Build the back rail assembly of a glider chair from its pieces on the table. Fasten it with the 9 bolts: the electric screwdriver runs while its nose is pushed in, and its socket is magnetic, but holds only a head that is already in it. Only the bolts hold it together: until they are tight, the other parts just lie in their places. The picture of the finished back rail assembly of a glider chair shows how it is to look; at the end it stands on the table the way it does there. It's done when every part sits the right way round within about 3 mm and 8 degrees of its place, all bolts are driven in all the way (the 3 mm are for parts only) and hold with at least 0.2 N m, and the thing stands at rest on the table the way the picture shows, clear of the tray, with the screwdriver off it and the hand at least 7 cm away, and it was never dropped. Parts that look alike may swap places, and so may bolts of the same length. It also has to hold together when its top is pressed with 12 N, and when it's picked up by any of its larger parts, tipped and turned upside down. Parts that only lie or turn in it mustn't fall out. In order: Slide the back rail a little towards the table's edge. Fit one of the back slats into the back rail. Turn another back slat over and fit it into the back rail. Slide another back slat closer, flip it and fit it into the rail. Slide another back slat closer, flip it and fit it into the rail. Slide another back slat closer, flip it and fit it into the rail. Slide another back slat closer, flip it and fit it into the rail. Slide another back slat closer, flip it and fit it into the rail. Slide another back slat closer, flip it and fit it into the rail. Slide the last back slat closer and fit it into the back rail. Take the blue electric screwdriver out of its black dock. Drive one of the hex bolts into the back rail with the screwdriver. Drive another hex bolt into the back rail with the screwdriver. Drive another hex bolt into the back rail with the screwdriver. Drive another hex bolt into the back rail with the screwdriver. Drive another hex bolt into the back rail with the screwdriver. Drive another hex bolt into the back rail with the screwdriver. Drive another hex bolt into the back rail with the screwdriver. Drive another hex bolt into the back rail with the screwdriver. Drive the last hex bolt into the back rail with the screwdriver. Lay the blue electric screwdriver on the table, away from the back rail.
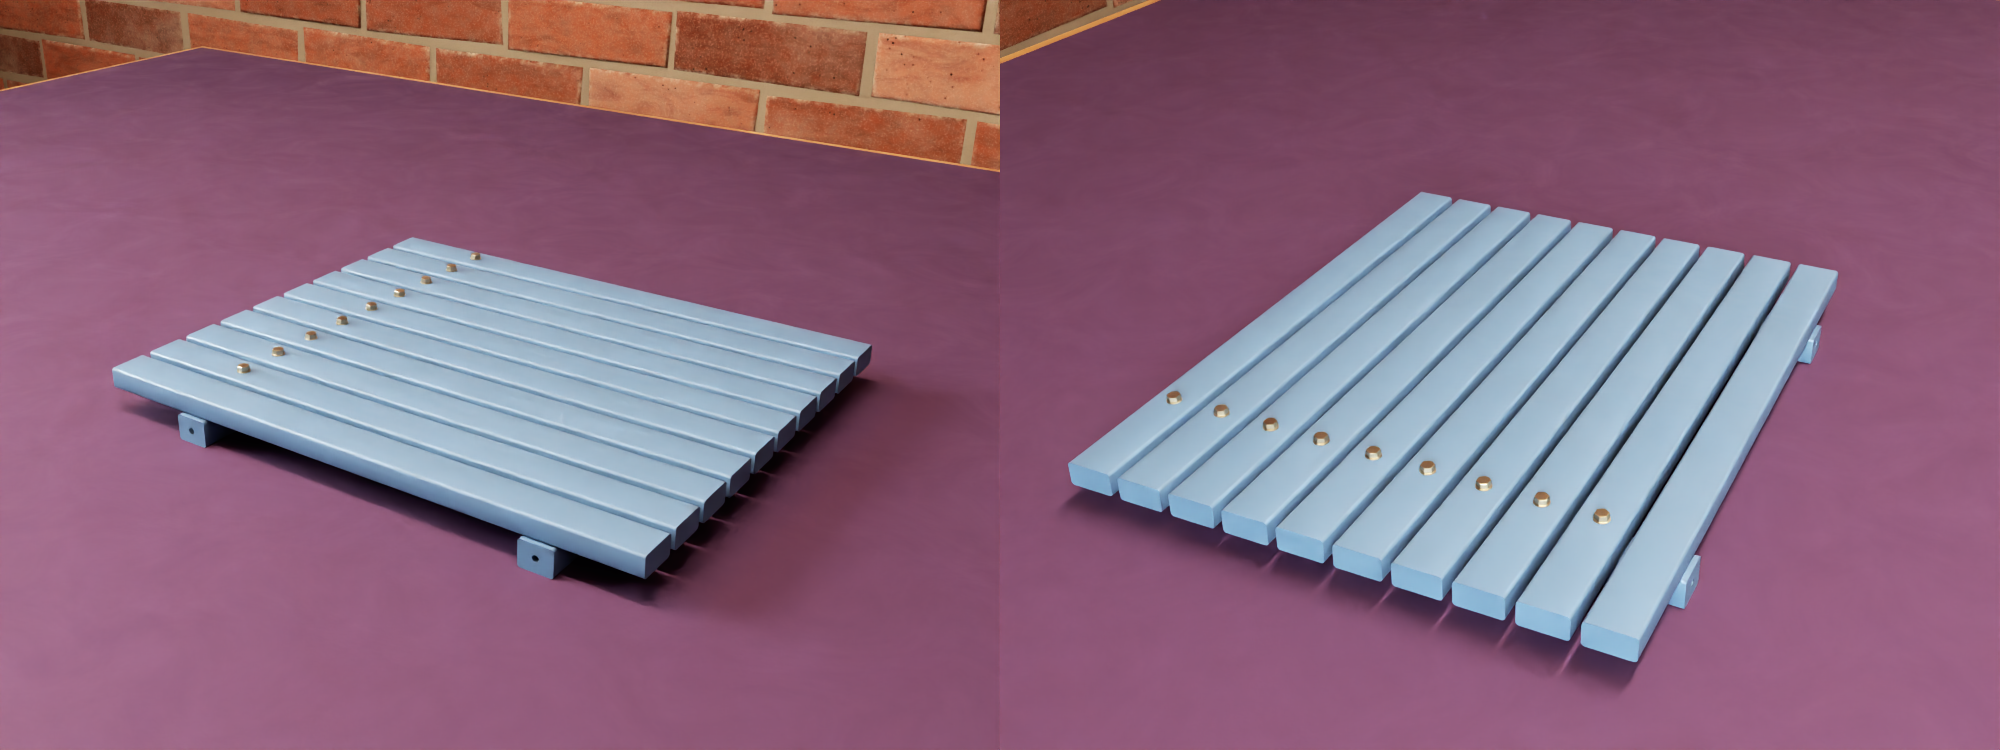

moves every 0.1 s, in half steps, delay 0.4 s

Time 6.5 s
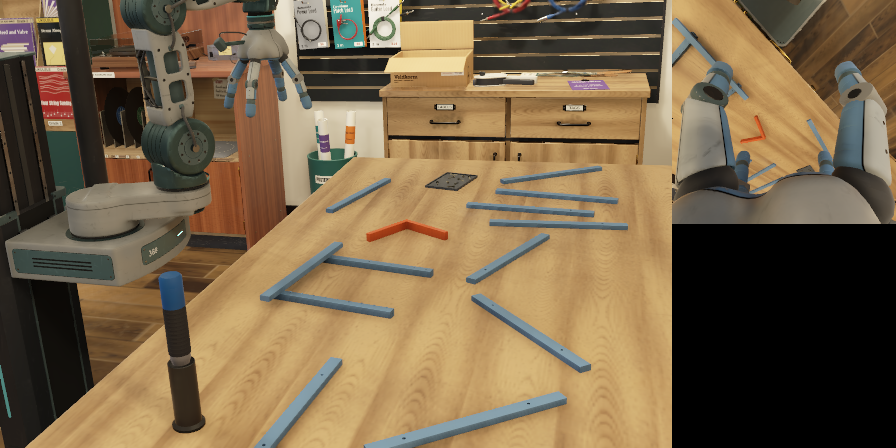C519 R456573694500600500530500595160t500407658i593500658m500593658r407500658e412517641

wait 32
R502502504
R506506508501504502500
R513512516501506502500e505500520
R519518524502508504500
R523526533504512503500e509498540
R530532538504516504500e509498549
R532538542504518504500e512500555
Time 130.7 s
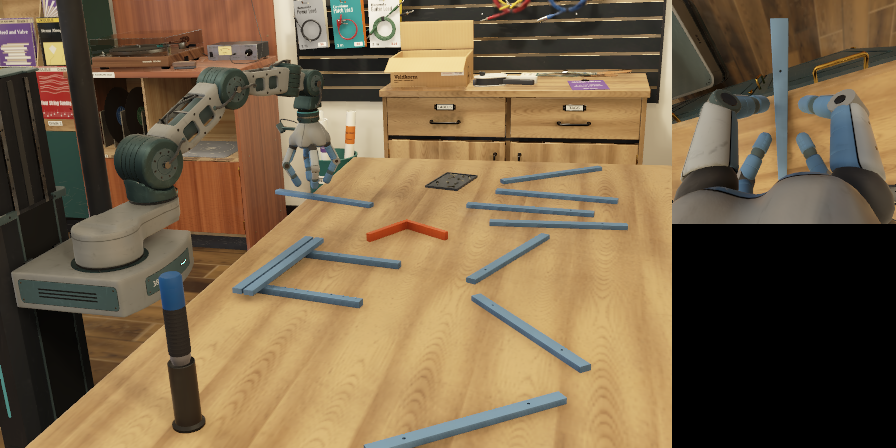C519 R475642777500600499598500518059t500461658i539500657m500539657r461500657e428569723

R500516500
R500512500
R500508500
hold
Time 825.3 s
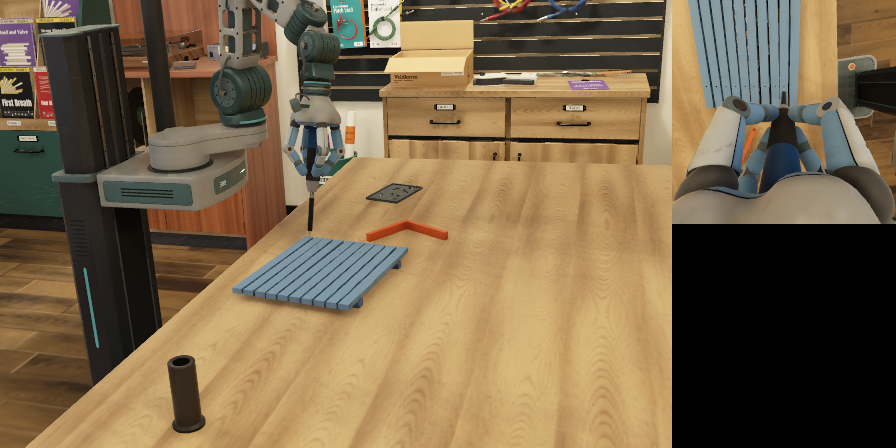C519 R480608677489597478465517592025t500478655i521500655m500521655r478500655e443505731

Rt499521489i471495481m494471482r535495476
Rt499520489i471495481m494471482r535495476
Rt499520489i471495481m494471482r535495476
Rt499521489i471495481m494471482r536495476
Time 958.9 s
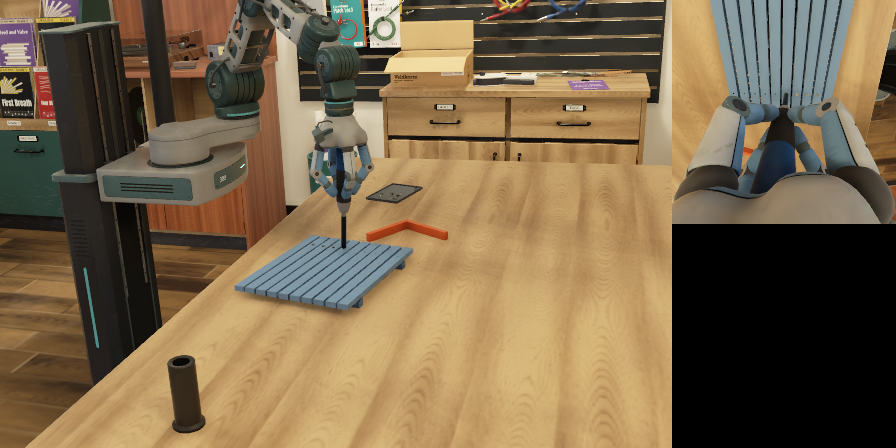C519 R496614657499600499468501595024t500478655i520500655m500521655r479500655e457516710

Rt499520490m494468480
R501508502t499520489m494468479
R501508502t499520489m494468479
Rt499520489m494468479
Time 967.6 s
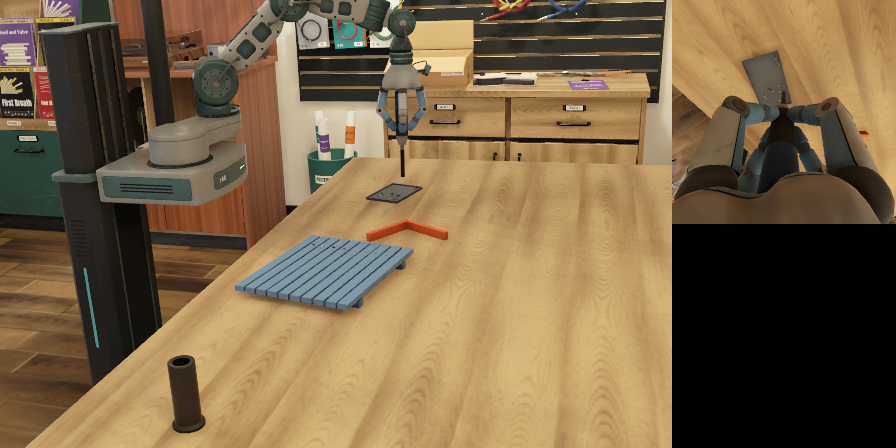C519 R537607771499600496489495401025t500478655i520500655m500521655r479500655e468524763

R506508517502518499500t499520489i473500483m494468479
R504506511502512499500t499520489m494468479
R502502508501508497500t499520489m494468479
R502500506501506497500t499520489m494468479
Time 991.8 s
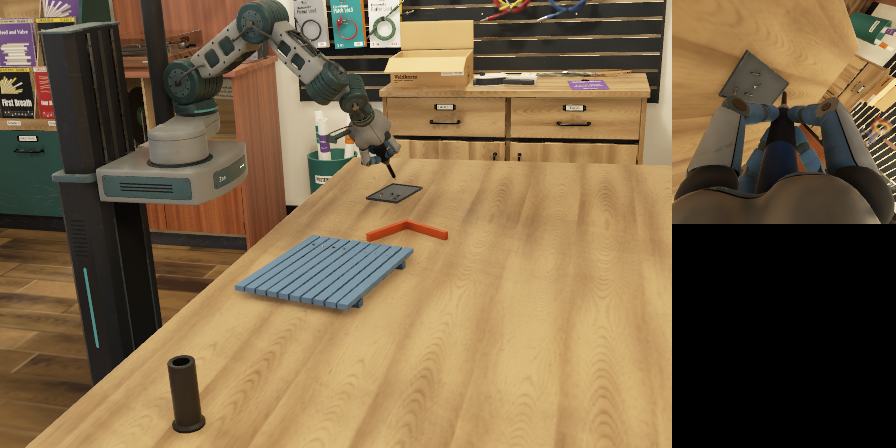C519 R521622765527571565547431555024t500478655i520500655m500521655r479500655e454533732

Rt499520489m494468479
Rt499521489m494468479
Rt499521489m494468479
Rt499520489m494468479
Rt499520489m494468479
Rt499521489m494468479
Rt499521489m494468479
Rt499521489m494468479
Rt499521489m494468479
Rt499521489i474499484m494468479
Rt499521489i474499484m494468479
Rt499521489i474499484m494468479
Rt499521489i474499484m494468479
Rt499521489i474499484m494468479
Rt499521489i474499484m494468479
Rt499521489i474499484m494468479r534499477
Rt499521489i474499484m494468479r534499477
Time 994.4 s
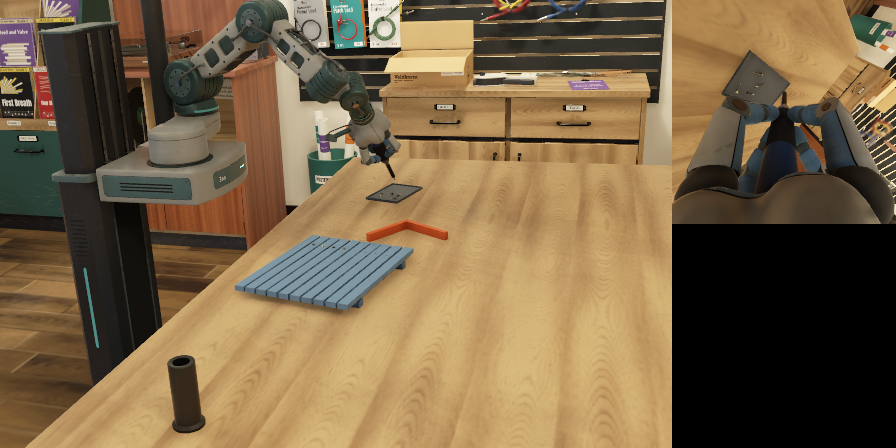C519 R521621763527572564547432557024t500478655i520500655m500521655r479500655e453532732

R486464418472482498500t499521488m494468479r534499477
R489466409470480499500t499521489i473499484m494468480r534499477
R489468409471478501500t499521488m494468479r534499477
R487472408469478502500t499521489i473499484m494468479r534499477
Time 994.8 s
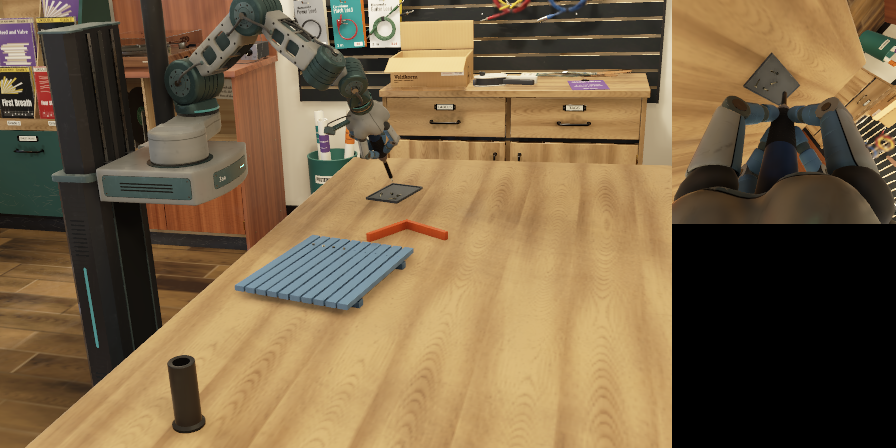C519 R519615753524578557542438567024t500478655i520500655m500521655r479500655e450528731

R487474408469476502500t499521489i473499484m494468479r534499477
R484476406470474504500t499521489i473499484m494468479r534499477e498510492
R486480404468474504500t499521489i473499484m494468479r534499477
R486486406468474506500t499521489i473499484m494468479r534499477
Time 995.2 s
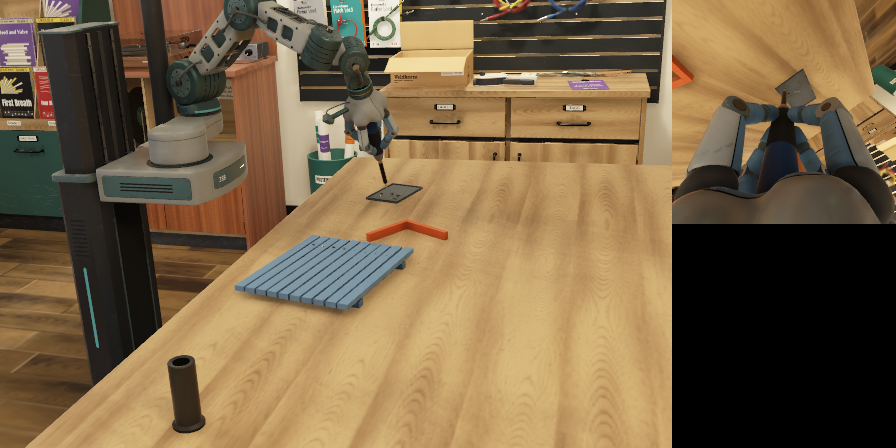C519 R516609734517588543530453583024t500478655i520500655m500521655r479500655e448525729

R488488405469474508500t499521489i473499484m494468479r534499477
R489494407471476509500t499521489i473499484m494468479r534499477
R488496411473476509500t499521489i473499484m494468479r534499477
R489498428477480507500t499521489i473499484m494468479r534499477e508574504
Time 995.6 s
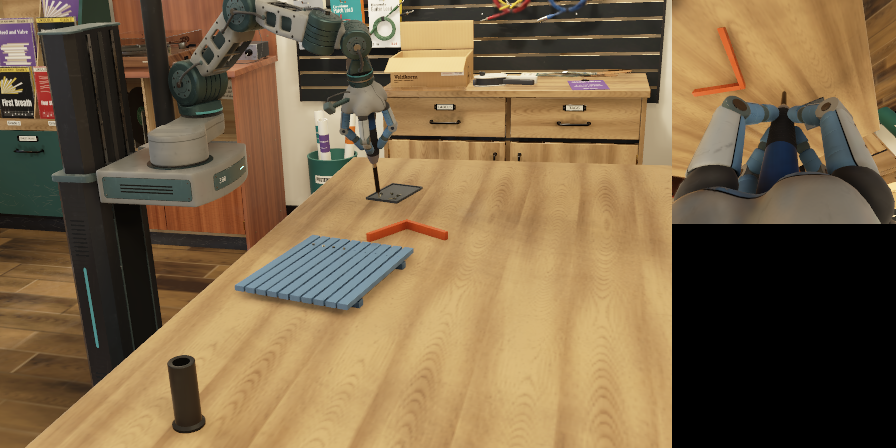C519 R513604714510596525514474595024t500478655i520500655m500521655r479500655e447526728

R493500452483486506500t499521489i473499484m494468479r534499477
R496502468487490504500t499521489i473499484m494468479r534499477
R495506472489490504500t499521489i473499483m494468479r534499477
R494504468487490506500t499521489i473499483m494468479r534499477
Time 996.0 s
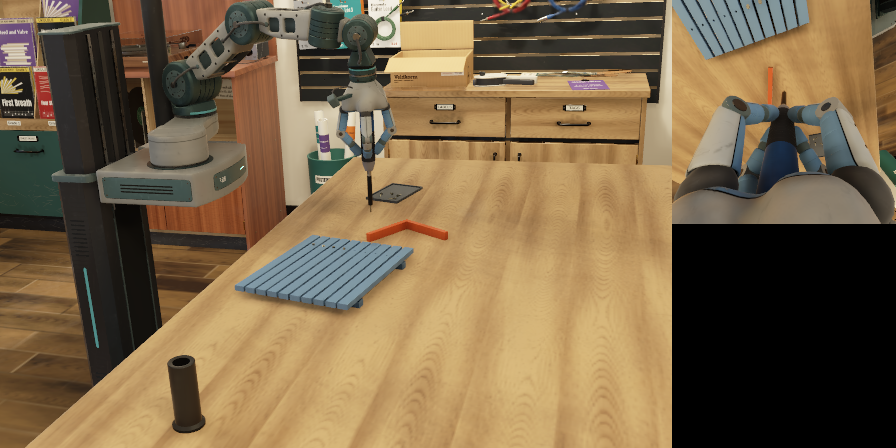C519 R510603694501600507497493600024t500478655i520500655m500521655r479500655e448534726

R493504460485488507500t499521489i473499484m494468479r534499477
R492508450483486507500t499521489i473499484m494468479r534499477
R492510444482484510500t499521489i473499484m494468479r534499477
R492510448484486509500t499520489i473499484m494468479r534499477e529480491
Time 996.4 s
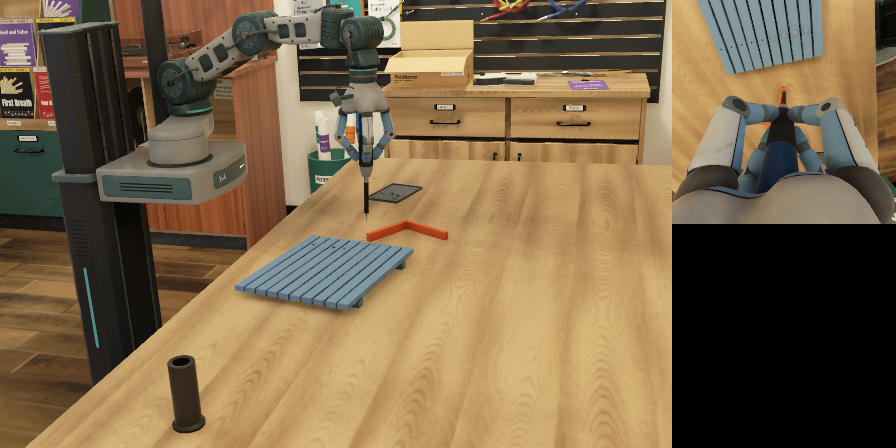C519 R509603685498600498488502599024t500478655i520500655m500521655r479500655e452538728

R493510460488488508500t499520489i473499484m494468479r534499477
R495508472491492505500t499521489i473499484m494468479r534499477e515486493
R496506480493494504500t499521489i473499483m494468479r534499477
R499504484495496504500t499521489i473499483m494468479r534499477
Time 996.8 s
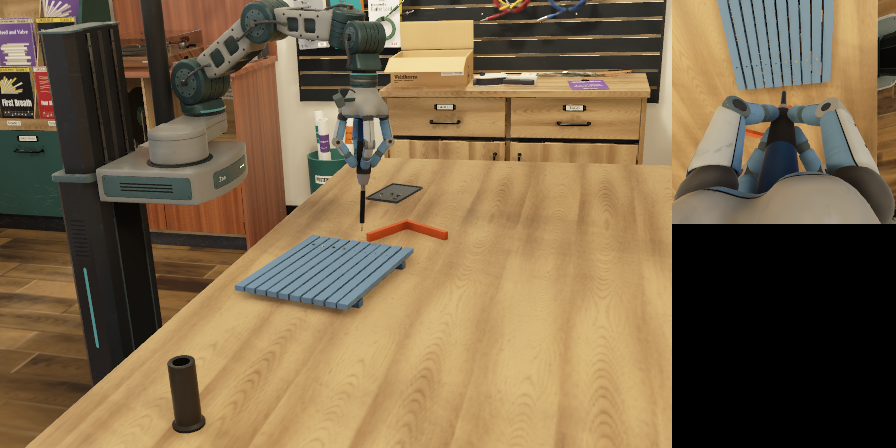C519 R507605674493599487478512597024t500478655i520500655m500521655r479500655e458532728

R498502488t499520489i473499483m494468479r534499477e505494496
R499502492498498501500t499520489i473499484m494468479r534499477
Rt499520489i473499483m494468479r534499477
Rt499521489i473499483m494468479r534499477
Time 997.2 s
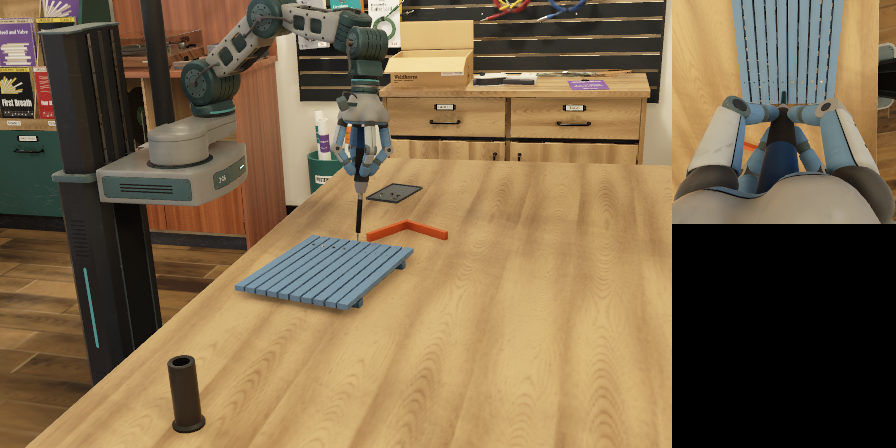C519 R506607667490597479471517594024t500478655i520500655m500521655r479500655e461529727

Rt499521489i473499483m494468479r534499477
Rt499520489i473499483m494468479r534499477
Rt499520489i473499483m494468479r534499477
Rt499520489i473499483m494468479r534499477
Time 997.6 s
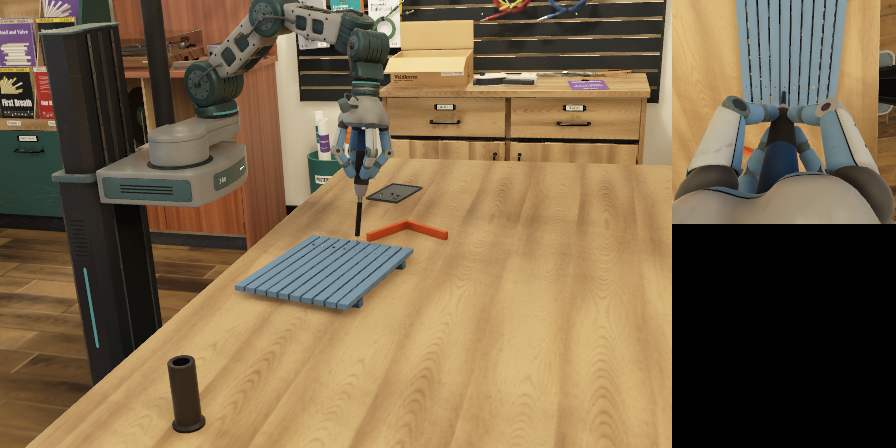C519 R506608666489597478469518593024t500478655i520500655m500521655r479500655e462529726

Rt499520489i473499483m494468479r534499477
Rt499520489i473499483m494468479r534499477
Rt499520489i473499483m494468479r534499477
Rt499520489i473499483m494468479r534499477
Rt499520489i473499483m494468479r534499477
Rt499520489i473499483m494468479r534499477
R499498498t499520489i473499483m494468479r534499477
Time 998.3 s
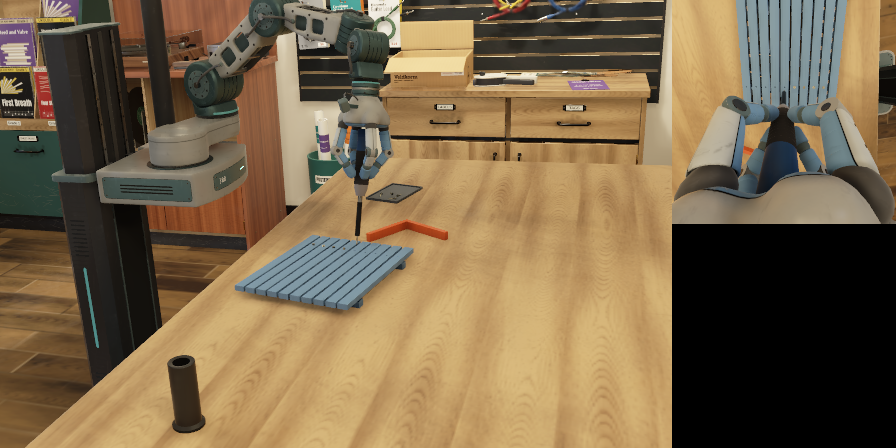C519 R506608666489597478469518593024t500478655i520500655m500521655r479500655e462529726

R499500496t499520489i473499483m494468479r534499477
R496504493t499520489i473499483m494468479r534499477e503492495
R496504493t499520489i473499483m494468479r534499477
R496504493t499520489i473499483m494468479r534499477
R496502495501500502500t499520489i473499483m494468479r534499477
R496506493t499520489i473499483m494468479r534499477
R501506496t499520489i473499483m494468479r534499477
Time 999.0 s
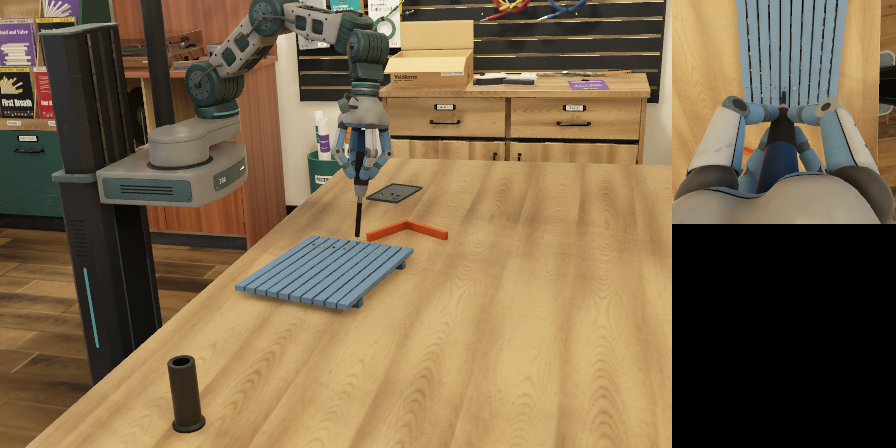C519 R506608665489597478470518593024t500478655i520500655m500521655r479500655e462528725

R500504500t499520489i473499483m494468479r534499477
R499504503t499520489i473499483m494468479r534499477
Rt499520489i473499483m494468479r534499477
R501500504t499520489i473499483m494468479r534499477
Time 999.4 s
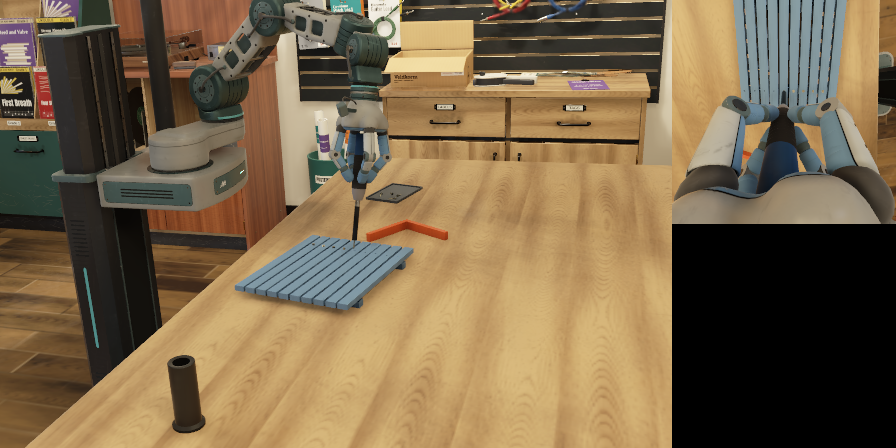C519 R505610663488597478470518594024t500478655i520500655m500521655r479500655e463528724

R501500502504500499500t499520489i473499483m494468479r534499477
R498498494509500495500t499520489i473499483m494468479r534499477
R492494482512500492500t499520489i473499483m494468479r534499477
R486492475518500490500t499520489i473499483m494468479r534499477
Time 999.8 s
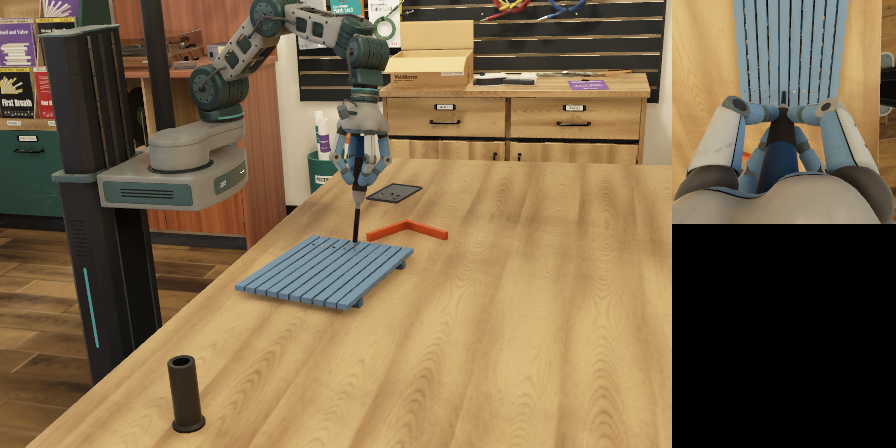C519 R505611663488597478469518594024t500478655i520500655m500521655r479500655e463529724

R485494473520500489500t499520489i473499483m494468479r534499477
R485496473518500490500t499520489i473499483m494468479r534499477
R486498477514500491500t499520489i473499483m494468479r534499477
R488500481513500494500t499520489i473499483m494468479r534499477
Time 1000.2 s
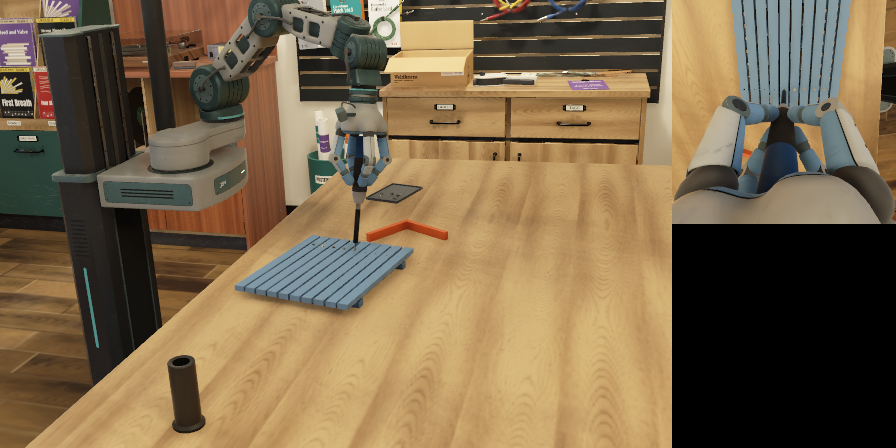C519 R505611662491598483470514594024t500478655i519500655m500521655r479500655e462528722

R491500484509500495500t499520489i473499483m494468479r533499477
R495500491t499520489i473499483m494468479
Rt499520489i473499483m494468479r533499477
Rt499520489i473499483m494468479
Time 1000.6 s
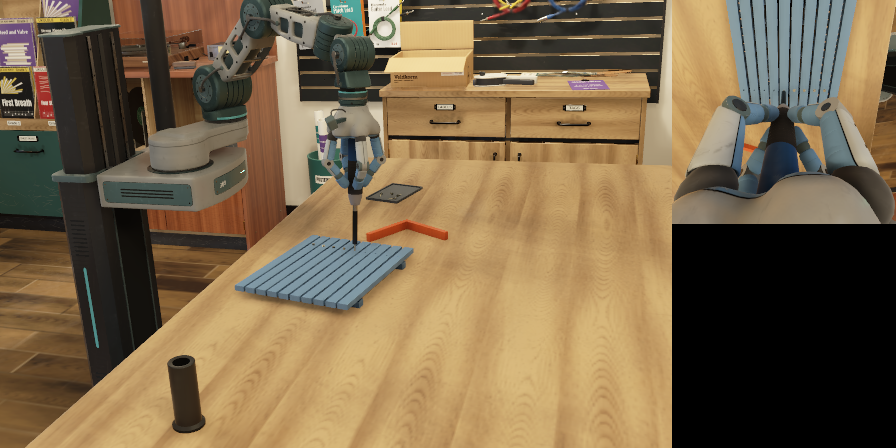C519 R502610657497600495470504595024t500478655i520500655m500521655r479500655e458528714

Rt499520489i473499483m494468479r533499477
Rt499520489i473499483m494468479r533499477
R500502500t499520489i473499483m494468479
Rt499520489i473499483m494468479
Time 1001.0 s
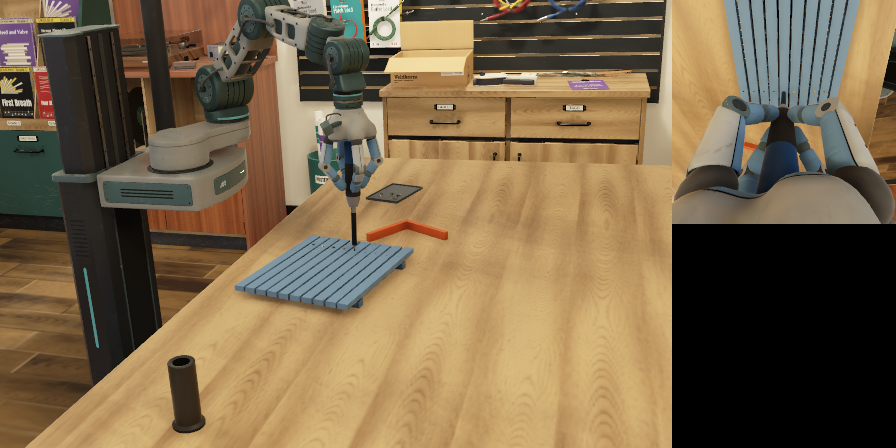C519 R501611655499600499470501595024t500478655i520500655m500521655r479500655e457529711

Rt499520489i473499483m494468479
Rt499520489i473499483m494468479
Rt499520489i473499483m494468479r533499477
R500502500t499520489i473499483m494468479
R500506500t499520489i473499483m494468479
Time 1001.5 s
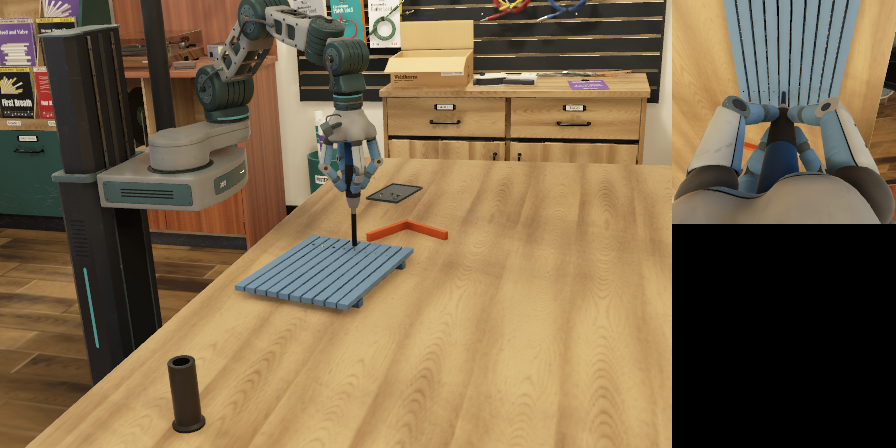C519 R501611655499600499470501595024t500478655i520500655m500521655r479500655e457529711

R498506501t499520489i473499483m494468479r533499477
R500504500t499520489i473499483m494468479r533499477
R500504500t499520489i473499483m494468479r533499478
R500506500t499520489i473499483m494468479r532499479
Rt499520489i473499483m494468479r532499479
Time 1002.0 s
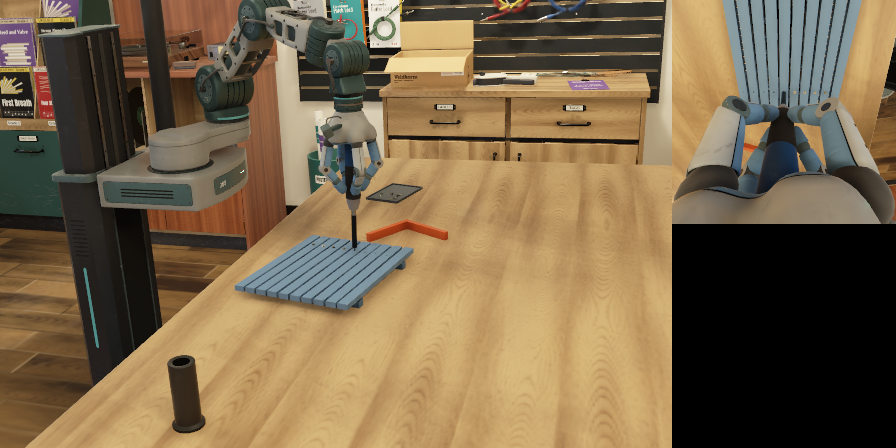C519 R501612655499600499470501595024t500478655i520500655m500521655r479500655e457529711

R500506500t499520489i473499483m494468479r532499479
R500506500t499520489i473499483m494468479r533499478
R500508500t499520489i473499483m494468479r533499478
Rt499520489i473499483m494468479r532499479
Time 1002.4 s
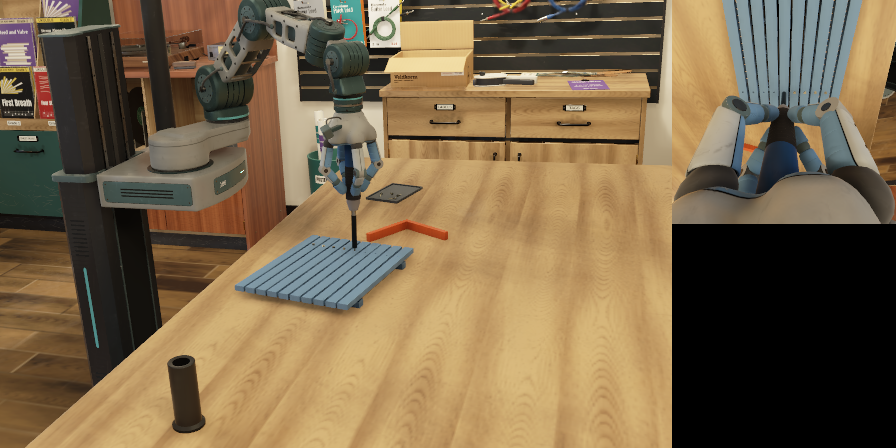C519 R501613655499600499470501595024t500478655i520500655m500521655r479500655e457529711

Rt499520489i473499483m494468479r532499479
Rt499520489i473499483m494468479r532499479
Rt499520489i473499483m494468479r533499478
R500508500t499520489i473499483m494468479r533499478
Rt499520489i473499483m494468479r532499479
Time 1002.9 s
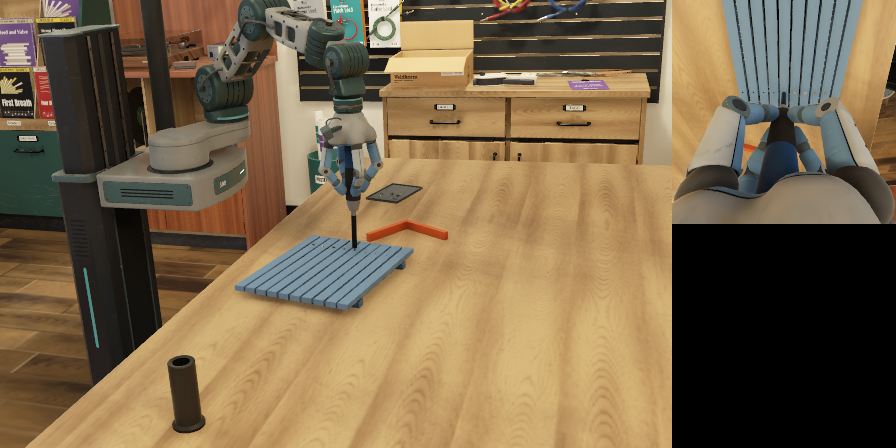C519 R501613655500600499470501595024t500478655i520500655m500521655r479500655e457529711

Rt499520489i473499483m494468479r532499479
Rt499520489i473499483m494468479r532499479
Rt499520489i473499483m494468479r533499478
Rt499520489i473499483m494468479r533499478
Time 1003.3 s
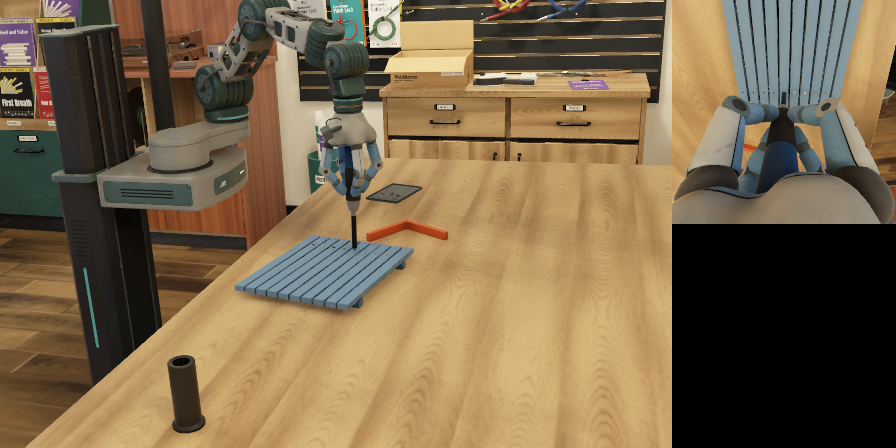C519 R501613655500600499470501595024t500478655i520500655m500521655r479500655e457529711

R500508500t499520489i473499483m494468479r532499479
Rt499520489i473499483m494468479r532499479
Rt499520489i473499483m494468479r532499479
Rt499520489i473499483m494468479r533499478
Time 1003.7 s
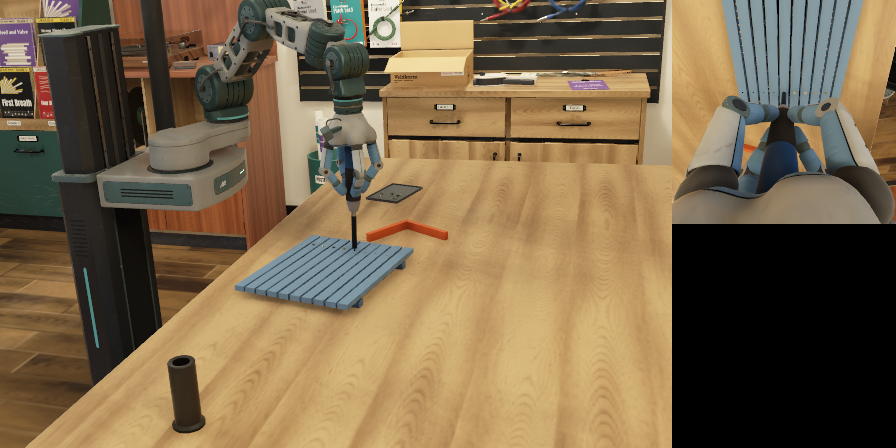C519 R501613655499600499470501595024t500478655i519500655m500521655r479500655e457529711

Rt499520489i473499483m494468479r533499478
R500508500t499520489i473499483m494468479r532499479
Rt499520489i473499483m494468479r532499479
Rt499520489i473499483m494468479r532499479
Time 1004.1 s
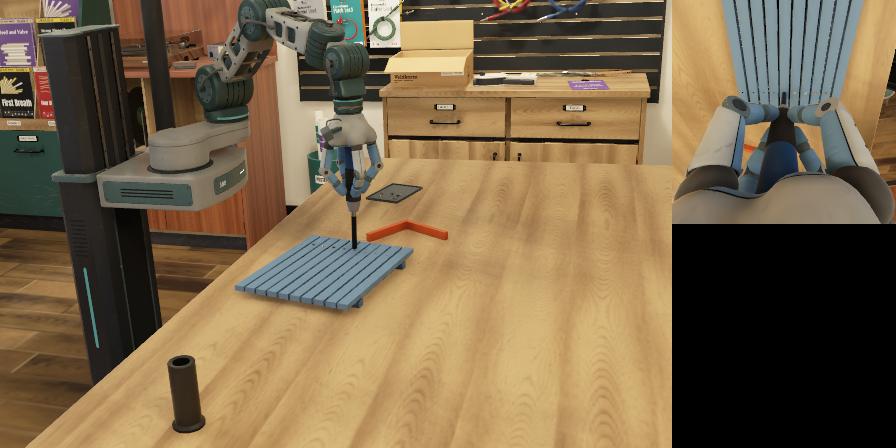C519 R501614655500600499470501595024t500478655i519500655m500521655r479500655e457529711

Rt499520489i473499483m494468479r533499478
Rt499520489i473499483m494468479r533499478
Rt499520489i473499483m494468479r532499479
R498508501t499520489i473499483m494468479r532499479
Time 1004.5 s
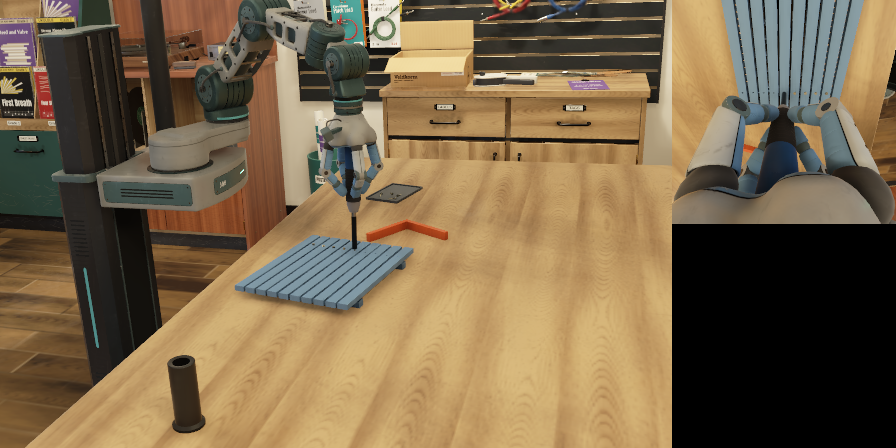C519 R501614655500600499470501595024t500478655i519500655m500521655r479500655e458529711

Rt499520489i473499483m494468479r532499479
R500506500t499520489i473499483m494468479r532499479
Rt499520489i473499483m494468479r532499479
Rt499520489i473499483m494468478r533499478
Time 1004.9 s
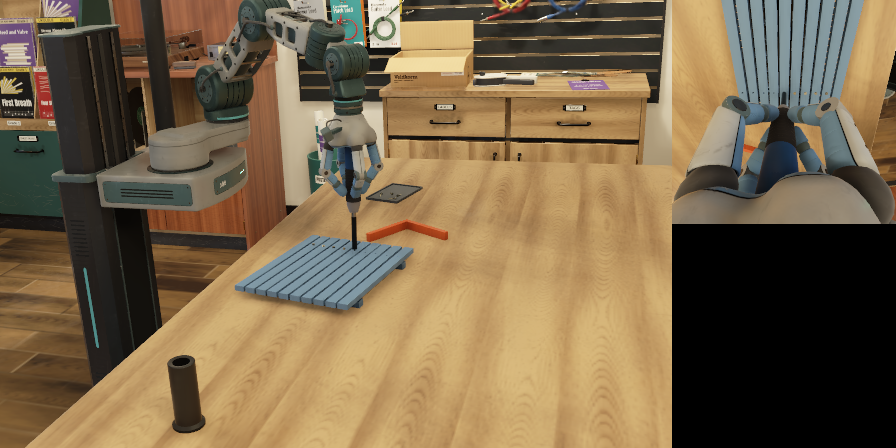C519 R501614655499600499470501595024t500478655i519500655m500521655r479500655e458529711

Rt499520489i473499483m494468478r533499478e526394462
Rt499520489i473499483m494468479r532499479
R492510496t499520489i474499483m494468479r533499478
Rt499520489i474499484m494468479r533499478
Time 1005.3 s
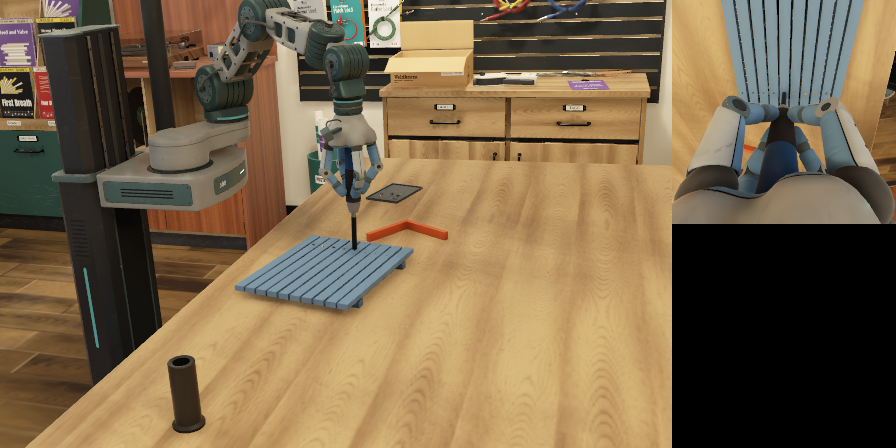C519 R501614655500600499470501595024t500478655i519500655m500521655r479500655e457529711

Rt499520489m494468479r532499479
Rt499520489i474499483m494468479r531499480
Rt499520489i474499484m494468479r531499480
R498506501t499520489i474499484m494468479r532499479
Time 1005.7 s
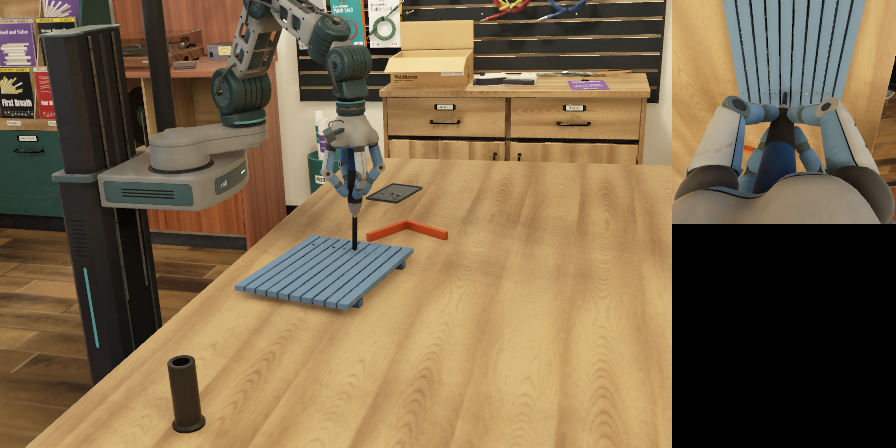C519 R501614655499600498470501595024t500478655i519500655m500521655r479500655e461516706

Rt499520489i474499484m494468479r532499479
Rt499520489i474499484m494468479r532499479
R500506500t499520489i474499483m494468479r532499479
Rt499520489i474499484m494468479r532499480
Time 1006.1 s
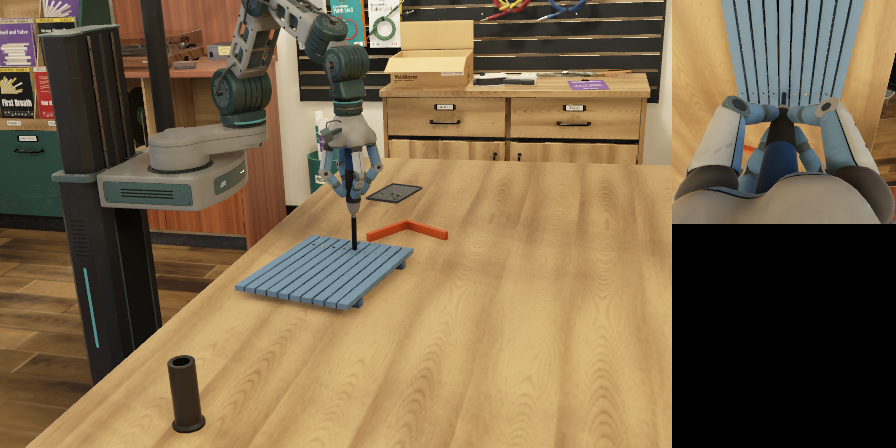C519 R501614655500600499470501595024t500478655i519500655m500521655r479500655e460516706

Rt499520489i474499484m494468479r531499480
R500508500t499520489i474499484m494468479r532499479
Rt499520489i474499484m494468479r532499479
Rt499520489i474499484m494468479r532499479
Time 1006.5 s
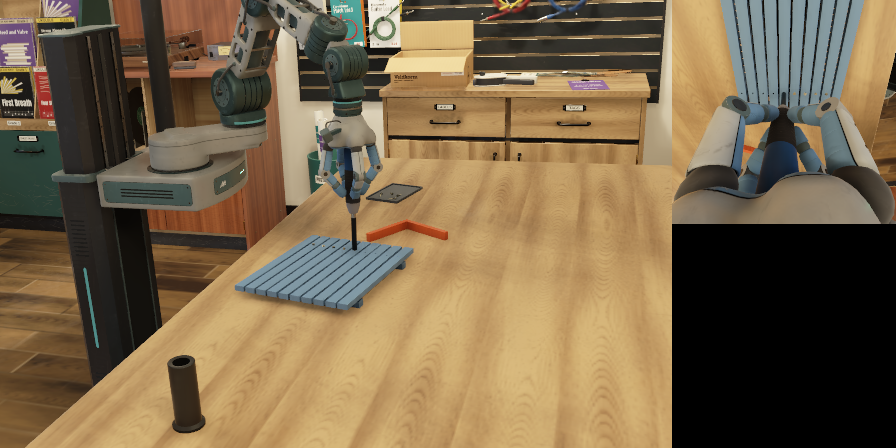C519 R501614655500600499470501595024t500478655i519500655m500521655r479500655e460516706

Rt499520489i474499484m494468479r532499480
Rt499520489i474499484m494468479r532499480
Rt499520489i474499484m494468479r532499479
Rt499520489i474499484m494468479r532499479
